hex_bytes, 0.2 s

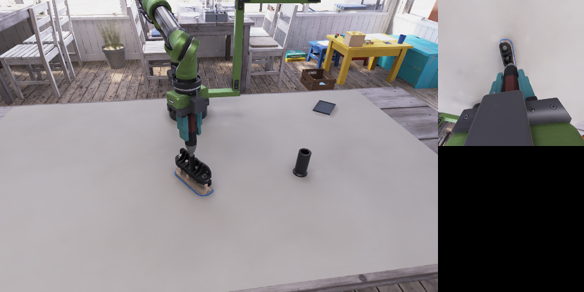R -72 402 603, 0 100 0, -74 0 -68, 31. Camera 604, 1 60 80, 100 -1 0

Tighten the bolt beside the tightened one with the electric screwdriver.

7FC7F07EB800800800FF9
